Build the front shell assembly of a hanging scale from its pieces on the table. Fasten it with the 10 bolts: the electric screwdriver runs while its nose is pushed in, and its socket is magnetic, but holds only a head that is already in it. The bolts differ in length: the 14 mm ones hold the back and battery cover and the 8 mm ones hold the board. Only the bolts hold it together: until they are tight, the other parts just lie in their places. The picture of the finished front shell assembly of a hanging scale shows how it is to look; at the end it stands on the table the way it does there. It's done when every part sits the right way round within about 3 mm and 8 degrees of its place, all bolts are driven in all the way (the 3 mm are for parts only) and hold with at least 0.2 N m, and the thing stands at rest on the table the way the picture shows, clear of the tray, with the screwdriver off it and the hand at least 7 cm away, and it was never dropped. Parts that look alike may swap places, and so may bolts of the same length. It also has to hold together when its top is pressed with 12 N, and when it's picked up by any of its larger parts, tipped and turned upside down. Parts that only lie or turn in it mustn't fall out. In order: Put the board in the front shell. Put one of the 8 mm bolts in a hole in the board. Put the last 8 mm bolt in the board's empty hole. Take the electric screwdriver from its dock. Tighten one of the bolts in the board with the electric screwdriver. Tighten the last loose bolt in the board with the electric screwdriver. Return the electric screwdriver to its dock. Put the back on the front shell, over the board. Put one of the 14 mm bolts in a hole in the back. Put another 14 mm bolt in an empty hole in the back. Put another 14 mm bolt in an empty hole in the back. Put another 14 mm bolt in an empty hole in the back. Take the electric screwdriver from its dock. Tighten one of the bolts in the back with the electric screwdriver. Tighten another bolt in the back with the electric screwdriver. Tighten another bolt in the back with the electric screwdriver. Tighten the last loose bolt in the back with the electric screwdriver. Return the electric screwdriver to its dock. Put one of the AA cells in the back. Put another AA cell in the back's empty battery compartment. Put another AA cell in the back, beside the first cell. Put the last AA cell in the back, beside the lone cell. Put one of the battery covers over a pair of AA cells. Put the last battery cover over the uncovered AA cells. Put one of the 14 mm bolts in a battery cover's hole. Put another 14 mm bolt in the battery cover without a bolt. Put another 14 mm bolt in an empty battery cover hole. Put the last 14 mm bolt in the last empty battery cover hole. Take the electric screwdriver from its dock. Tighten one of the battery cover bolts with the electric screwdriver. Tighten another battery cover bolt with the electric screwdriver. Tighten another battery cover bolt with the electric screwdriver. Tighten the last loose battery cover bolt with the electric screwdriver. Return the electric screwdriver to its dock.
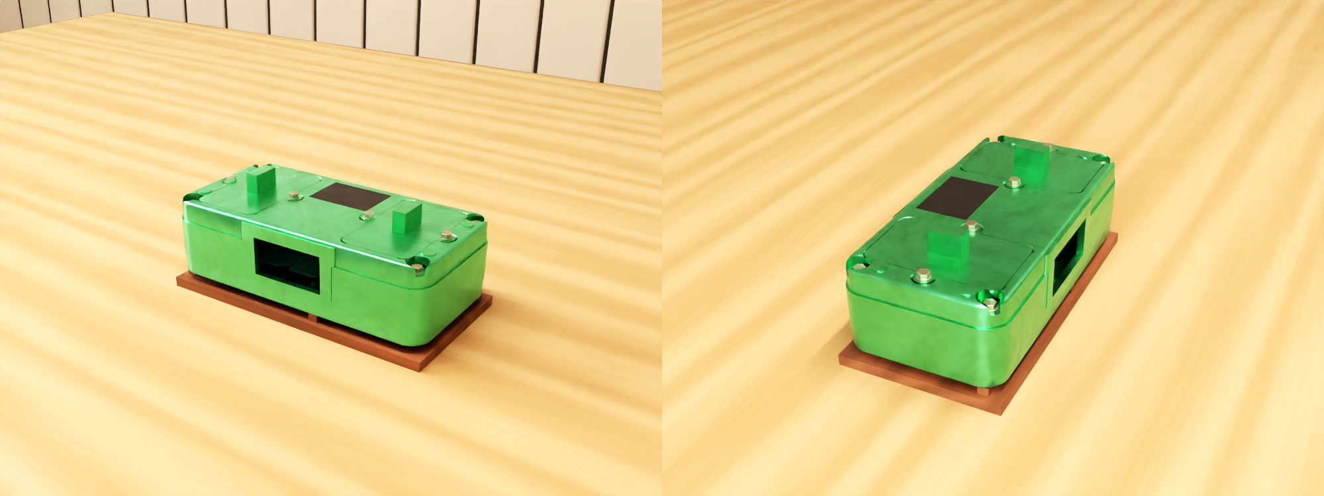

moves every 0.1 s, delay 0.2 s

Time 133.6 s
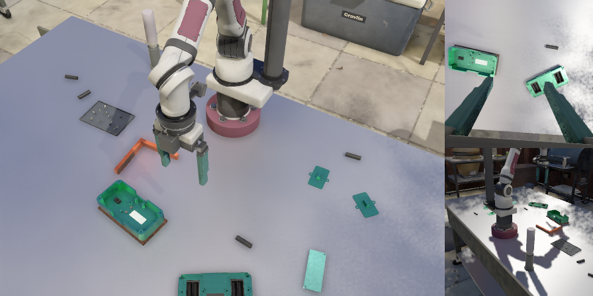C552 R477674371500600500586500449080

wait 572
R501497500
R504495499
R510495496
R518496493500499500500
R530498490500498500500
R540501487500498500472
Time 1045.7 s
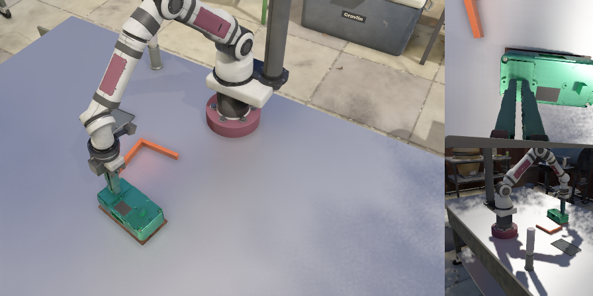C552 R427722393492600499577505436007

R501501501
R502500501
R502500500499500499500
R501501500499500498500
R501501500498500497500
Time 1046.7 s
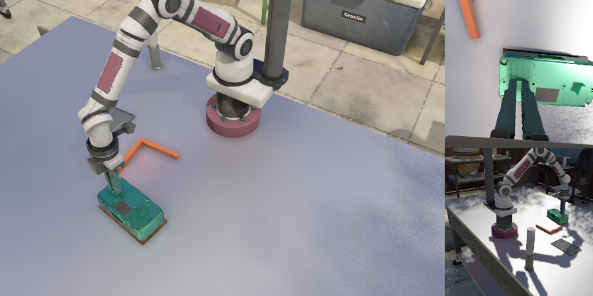C552 R428723393497600496577500436007

R500502500503500498500
hold
R499501500
R499501499500500500500
hold
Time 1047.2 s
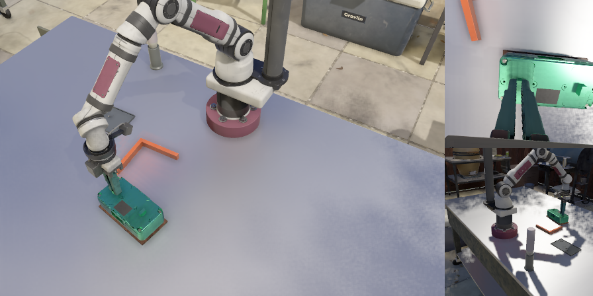C552 R428724393500600500577500436007

hold
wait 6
R500501500500499500514
R500501500500499500509
R499501500500500500500
hold
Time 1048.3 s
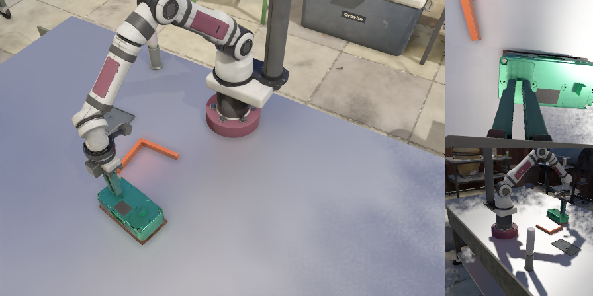C552 R428724393500600500577500436021

hold
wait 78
R500499500
R500496500
R500491500
R500485501
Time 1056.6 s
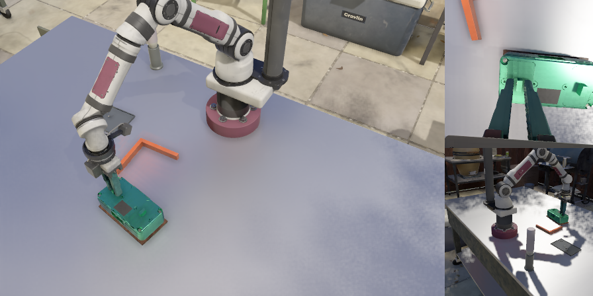C552 R427723393500600500577500436016

R498481506502498500500
R493480520506495500500
R489485535511491501494
R485494546517487501500
R483502553520485500500
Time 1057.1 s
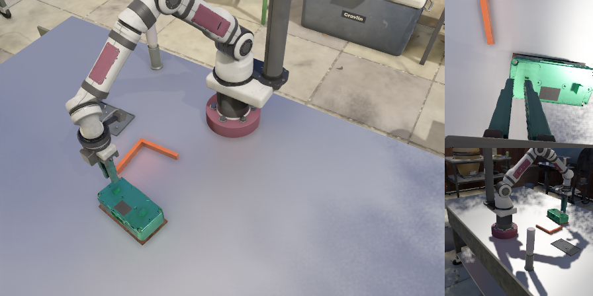C552 R425714401499600508582505442016

R482506555521484499500
R482507555522484498500
R482507555523484497500
R482507554523485496500
R482508554522485494500
